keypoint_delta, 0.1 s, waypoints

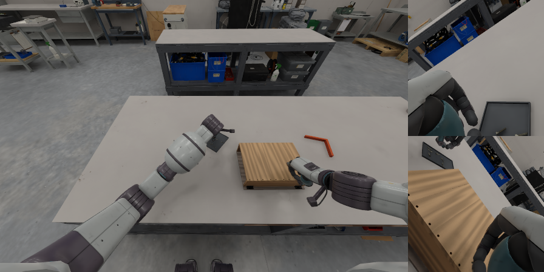R 420 598 259, 26 96 10, -25 -4 97, 0, tips 25 50 132, 28 66 134, 9 55 85. L 60 664 559, 0 100 4, -1 4 -100, 0, tips 24 -44 133, 27 -73 136, 8 -55 93. Base. Head 0 50. Camera 712, 0 77 64, 100 0 0

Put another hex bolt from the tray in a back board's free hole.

R488478512501500502495500510t500500500i500500500m500500500 L500500499500500498500500506t500500500i500501499m500500500 B500500500 E498498
